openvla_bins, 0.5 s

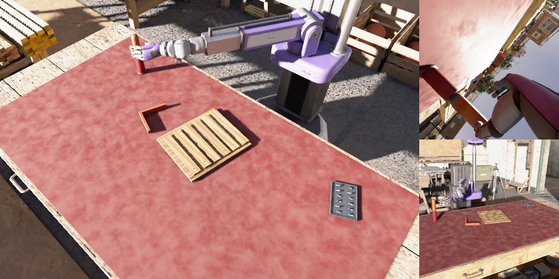R -327 -430 1531, -64 -52 57, -74 62 -27, 64, tips 15 8 122, 21 87 123, 4 87 123, -13 88 119, -28 88 105. Base. Camera 1092, 0 -63 -77

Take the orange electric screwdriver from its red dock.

110 115 154 128 128 128 176 128 128 128 128 128 128 128 128 128 128 128 128 128 128 128 128 128 128
